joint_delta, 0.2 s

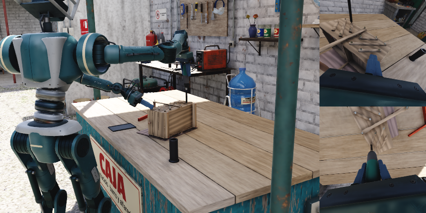R joints 85 55 -70 65 -106 96 -138, 564 -472 330, 13 -10 -99, 58 82 0, 32. L joints 66 -12 -102 62 -94 12 -17, 421 -312 169, 12 -87 -47, -99 -13 -1, 0. Torso joints 469. Base. Camera -1197 -972 599, 91 34 -24, 35 -94 -3

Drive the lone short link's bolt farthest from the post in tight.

R500500500499501500499468 L500499500498501501499500 B500500500
